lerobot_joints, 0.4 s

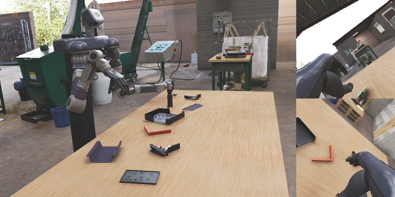R joints 68 44 -38 127 49 -115 10, 384 -321 253, 0 0 -100, 100 0 0, 96, tips 15 -12 123, 21 106 124, 4 106 125, -13 107 122, -28 104 102. L joints 24 12 12 75 -91 -47 92, 413 624 78, 10 76 -64, -9 -64 -77, 13, tips 15 -27 124, 15 -66 125, 6 -44 74, -10 -40 66, -21 -39 60. Torso joints 560. Base. Camera 1126 -1709 580, -37 90 -23, 93 36 -6
{"right_j1.pos": 67.8, "right_j2.pos": 44.3, "right_j3.pos": -37.9, "right_j4.pos": 127.4, "right_j5.pos": 48.7, "right_j6.pos": -114.7, "right_j7.pos": 10.4, "right_grip.pos": 100, "right_thumb_x.pos": 15.0, "right_thumb_y.pos": -11.9, "right_thumb_z.pos": 123.1, "right_index_x.pos": 21.1, "right_index_y.pos": 105.6, "right_index_z.pos": 124.2, "right_middle_x.pos": 4.0, "right_middle_y.pos": 106.2, "right_middle_z.pos": 125.3, "right_ring_x.pos": -12.5, "right_ring_y.pos": 106.7, "right_ring_z.pos": 121.6, "right_little_x.pos": -28.2, "right_little_y.pos": 104.4, "right_little_z.pos": 102.2, "left_j1.pos": 23.7, "left_j2.pos": 11.9, "left_j3.pos": 11.9, "left_j4.pos": 75.0, "left_j5.pos": -91.3, "left_j6.pos": -47.0, "left_j7.pos": 91.7, "left_grip.pos": 13, "left_thumb_x.pos": 15.2, "left_thumb_y.pos": -27.1, "left_thumb_z.pos": 124.4, "left_index_x.pos": 15.2, "left_index_y.pos": -66.2, "left_index_z.pos": 125.2, "left_middle_x.pos": 6.2, "left_middle_y.pos": -43.5, "left_middle_z.pos": 74.3, "left_ring_x.pos": -9.8, "left_ring_y.pos": -40.4, "left_ring_z.pos": 66.1, "left_little_x.pos": -21.4, "left_little_y.pos": -39.0, "left_little_z.pos": 59.7, "t1.pos": 559.9, "forward.pos": 0.0, "left.pos": 0.0, "turn_left.pos": 0.0}

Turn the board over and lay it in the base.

{"right_j1.pos": 67.8, "right_j2.pos": 44.2, "right_j3.pos": -38.1, "right_j4.pos": 127.4, "right_j5.pos": 48.6, "right_j6.pos": -114.6, "right_j7.pos": 10.3, "right_grip.pos": 100, "right_thumb_x.pos": 14.9, "right_thumb_y.pos": -11.9, "right_thumb_z.pos": 123.1, "right_index_x.pos": 21.1, "right_index_y.pos": 105.6, "right_index_z.pos": 124.2, "right_middle_x.pos": 3.9, "right_middle_y.pos": 106.2, "right_middle_z.pos": 125.3, "right_ring_x.pos": -12.6, "right_ring_y.pos": 106.7, "right_ring_z.pos": 121.6, "right_little_x.pos": -28.2, "right_little_y.pos": 104.3, "right_little_z.pos": 102.2, "left_j1.pos": 23.9, "left_j2.pos": 12.0, "left_j3.pos": 11.8, "left_j4.pos": 73.7, "left_j5.pos": -92.4, "left_j6.pos": -47.0, "left_j7.pos": 93.3, "left_grip.pos": 13, "left_thumb_x.pos": 14.8, "left_thumb_y.pos": -27.1, "left_thumb_z.pos": 124.5, "left_index_x.pos": 14.8, "left_index_y.pos": -66.2, "left_index_z.pos": 125.9, "left_middle_x.pos": 6.2, "left_middle_y.pos": -43.4, "left_middle_z.pos": 74.3, "left_ring_x.pos": -9.9, "left_ring_y.pos": -40.4, "left_ring_z.pos": 66.2, "left_little_x.pos": -21.5, "left_little_y.pos": -39.0, "left_little_z.pos": 59.9, "t1.pos": 559.8, "forward.pos": 0.0, "left.pos": 0.0, "turn_left.pos": 0.0}
